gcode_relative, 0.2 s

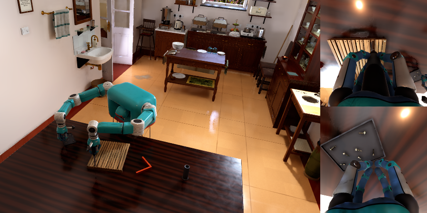R 579 -176 809, 0 1 -100, 99 15 0, 11, tips 0 -12 123, 12 0 123, 0 13 123, -13 0 123. L 553 237 926, -1 -4 -100, 99 -11 -1, 22, tips 0 19 122, 19 0 122, 0 -16 122, -17 0 122. Base. Camera 1261 1415 2069, -66 -57 -49, -69 72 8

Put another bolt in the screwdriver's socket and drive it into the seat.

T2 G91 G1 X-0.1 Y0.0 Z-2.9 A0.0 B0.0 C0.0 S7.3
T2 M100 (middle) 1.0 0.0 1.0
T2 M100 (ring) 0.0 1.0 0.0
